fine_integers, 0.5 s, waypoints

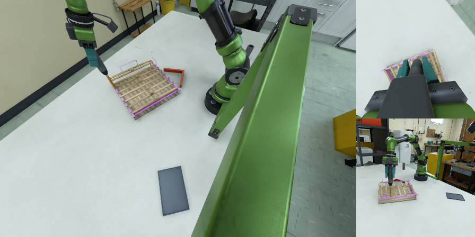R 520 233 222, 19 25 -95, 82 -58 1, 34. Camera 12 444 528, 23 -41 -88, -87 -49 0
52021,23253,22152,-26382,-13730,-4321,3450

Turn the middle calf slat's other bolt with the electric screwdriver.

51983,23348,21578,-26385,-13733,-4315,0
